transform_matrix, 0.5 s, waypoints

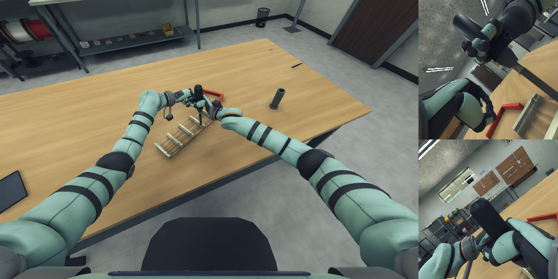R 602 91 170, 3 100 -9, 100 -3 -4, 0, tips 12 35 100, 17 32 101, 3 25 97. L 684 68 100, 37 -50 -78, -39 68 -62, 0, tips 15 -35 90, 16 -44 91, 5 -36 58. Base. Head 0 48. Camera 147 0 578, 55 0 -83, 0 -100 0
right matrix: 0.047 0.998 0.030 0.602 0.090 -0.034 0.995 0.091 0.995 -0.044 -0.091 0.170; gripper: 0.000; thumb: 0.012 0.035 0.100; index: 0.017 0.032 0.101; middle: 0.003 0.025 0.097
left matrix: -0.843 -0.394 0.367 0.684 -0.536 0.681 -0.499 0.068 -0.053 -0.617 -0.785 0.100; gripper: 0.000; thumb: 0.015 -0.035 0.090; index: 0.016 -0.044 0.091; middle: 0.005 -0.036 0.058
base: 0.000 0.000 0.000
head: 0.001 0.838

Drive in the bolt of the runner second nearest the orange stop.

right matrix: 0.047 0.998 0.030 0.602 0.094 -0.034 0.995 0.091 0.994 -0.044 -0.096 0.162; thumb: 0.023 0.054 0.092; index: 0.008 0.011 0.084; middle: 0.002 0.022 0.095
left matrix: -0.843 -0.394 0.367 0.683 -0.536 0.681 -0.499 0.068 -0.053 -0.617 -0.785 0.101; thumb: 0.015 -0.036 0.089; index: 0.017 -0.042 0.090
